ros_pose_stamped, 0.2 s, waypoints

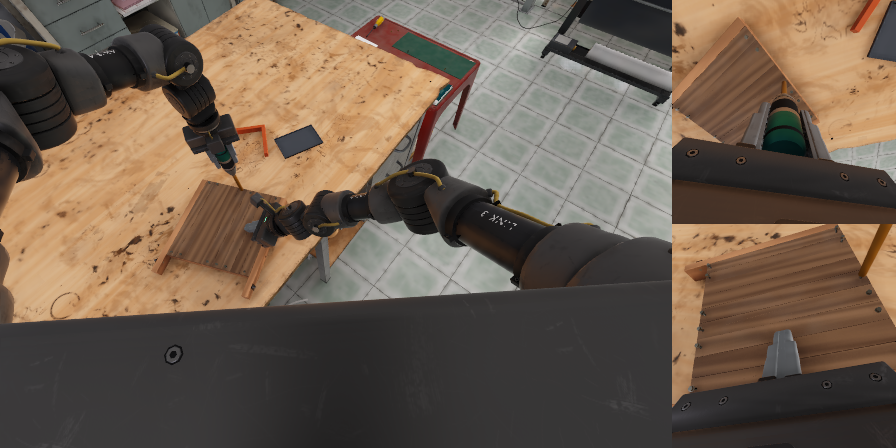R 475 218 47, 25 74 -63, 95 -32 0, 0. L 612 255 181, -1 0 -100, 34 -94 0, 35. Base. Camera 109 -5 791, 44 -3 -90, -6 -100 0
right_pose: {position: {x: 0.4747, y: 0.2182, z: 0.0474}, orientation: {x: -0.732, y: -0.527, z: -0.351, w: 0.253}}
right_gripper: {position: 0.0000}
left_pose: {position: {x: 0.6116, y: 0.2546, z: 0.1806}, orientation: {x: 0.985, y: 0.175, z: -0.004, w: 0.001}}
left_gripper: {position: 0.0352}
base: {forward: 0.0000, left: 0.0000, turn_left: 0.000}

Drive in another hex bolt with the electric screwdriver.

right_pose: {position: {x: 0.4750, y: 0.2169, z: 0.0394}, orientation: {x: -0.735, y: -0.529, z: -0.343, w: 0.249}}
left_pose: {position: {x: 0.6118, y: 0.2551, z: 0.1746}, orientation: {x: 0.985, y: 0.175, z: -0.007, w: 0.001}}
left_gripper: {position: 0.0199}
base: {forward: 0.0000, left: 0.0000, turn_left: -0.001}
